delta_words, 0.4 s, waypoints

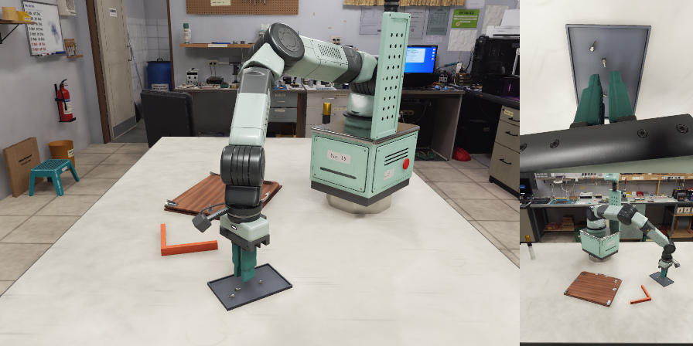R -28 447 682, 0 100 0, -67 0 74, 12. Camera 487, 0 33 94, 100 -1 0

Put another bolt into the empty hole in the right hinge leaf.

R left 9 down 23 near 8 cw 1
